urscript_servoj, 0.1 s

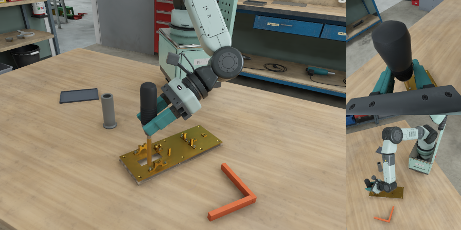R joints -56 60 31 96 -101 75 -37, 293 480 175, 84 5 -54, 7 -100 1, 41. Camera 400 960 506, -28 -80 -53, -95 31 4
servoj([-0.9843, 1.0422, 0.5421, 1.6812, -1.7633, 1.3133, -0.6540])
rq_move(143)

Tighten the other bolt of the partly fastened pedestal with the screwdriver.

servoj([-0.9841, 1.0364, 0.5422, 1.6966, -1.7636, 1.3166, -0.6431])
rq_move(251)
